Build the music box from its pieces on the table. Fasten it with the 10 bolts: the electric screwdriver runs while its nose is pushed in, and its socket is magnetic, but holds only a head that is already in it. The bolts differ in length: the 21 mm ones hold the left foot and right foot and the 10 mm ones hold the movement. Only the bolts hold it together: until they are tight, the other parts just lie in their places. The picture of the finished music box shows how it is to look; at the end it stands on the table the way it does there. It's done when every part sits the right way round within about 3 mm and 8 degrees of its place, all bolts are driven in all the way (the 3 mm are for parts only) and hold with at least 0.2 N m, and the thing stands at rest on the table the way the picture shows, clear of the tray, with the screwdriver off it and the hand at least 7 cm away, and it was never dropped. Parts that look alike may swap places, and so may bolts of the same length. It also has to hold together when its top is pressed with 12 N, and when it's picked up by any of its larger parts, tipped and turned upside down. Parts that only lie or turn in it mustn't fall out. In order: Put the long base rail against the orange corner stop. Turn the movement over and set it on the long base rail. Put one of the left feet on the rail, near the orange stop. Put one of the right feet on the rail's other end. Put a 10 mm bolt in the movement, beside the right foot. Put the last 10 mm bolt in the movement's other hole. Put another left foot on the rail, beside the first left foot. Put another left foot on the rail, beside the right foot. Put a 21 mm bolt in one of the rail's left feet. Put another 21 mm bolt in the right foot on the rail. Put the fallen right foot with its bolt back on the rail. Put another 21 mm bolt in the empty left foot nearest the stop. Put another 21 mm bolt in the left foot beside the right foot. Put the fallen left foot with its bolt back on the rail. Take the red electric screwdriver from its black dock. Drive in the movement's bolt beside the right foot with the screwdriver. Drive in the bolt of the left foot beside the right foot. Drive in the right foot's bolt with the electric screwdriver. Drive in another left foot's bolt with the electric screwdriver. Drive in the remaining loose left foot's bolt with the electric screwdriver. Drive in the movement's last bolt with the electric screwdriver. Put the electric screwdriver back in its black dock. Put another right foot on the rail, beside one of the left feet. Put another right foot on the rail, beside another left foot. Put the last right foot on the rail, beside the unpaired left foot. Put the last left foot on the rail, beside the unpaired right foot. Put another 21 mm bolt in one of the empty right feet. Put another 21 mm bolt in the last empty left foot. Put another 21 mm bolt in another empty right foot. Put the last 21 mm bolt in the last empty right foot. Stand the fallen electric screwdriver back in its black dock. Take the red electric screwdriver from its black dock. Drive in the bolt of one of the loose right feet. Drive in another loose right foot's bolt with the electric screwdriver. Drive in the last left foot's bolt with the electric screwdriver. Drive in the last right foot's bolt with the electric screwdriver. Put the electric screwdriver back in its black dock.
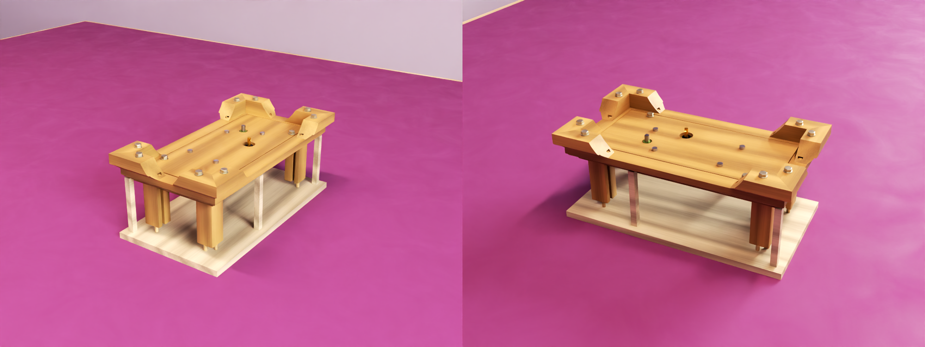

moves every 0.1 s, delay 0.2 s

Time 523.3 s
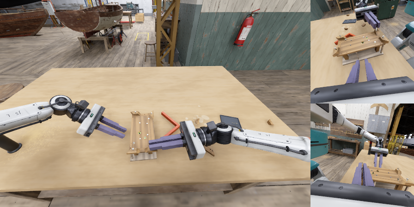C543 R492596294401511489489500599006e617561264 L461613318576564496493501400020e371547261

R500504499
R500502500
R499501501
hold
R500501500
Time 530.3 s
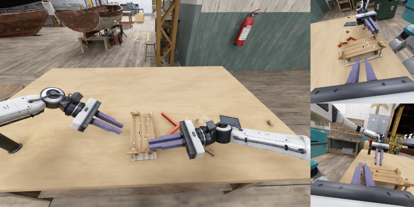C544 R493595298401513490490500599009e618561266 L459603320575566496493501400020e370543260

R485495535501501485500 L463489496499500515539
R484501539501502484500e474461536 L458495495499500517500
R485503536502502484500 L457497493499500518500e497485492
R489506529502502487500 L457497493499500519500
R493510519501501491500 L457496495499500519500
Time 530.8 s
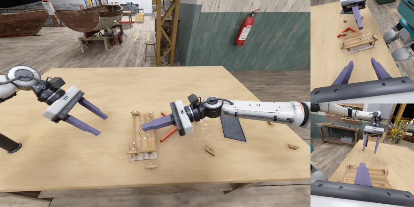C543 R484591314408539492491501600000e605541282 L437594315554584496494499400070e365534252

R497516510500501495500 L456496495499500519500
R499516504 L456495495500500519500
R500514500 L457495494500500519500
R500510500 L456495494499500519500
R500506500 L456494495499500519500
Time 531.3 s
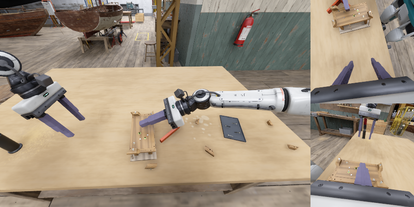C544 R484600321412547494493501600000e602541288 L415594315521598496495497400070e366532251

L456494495500499519500e499493496
R500500500 L456493495500499519500
L456493495500500519500
L456494494500500519500
L456493494500500519500
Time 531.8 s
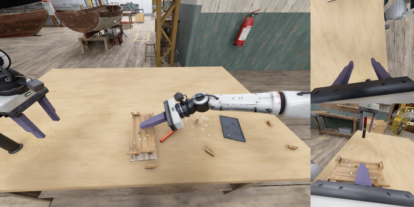C544 R484602321412546494493501600000e601543288 L391591313486599496497496400070e365530249

L457492494501500519500
L457492495501500519500
L457492495501499519500
L457491495500499519500
L458491495500500518500
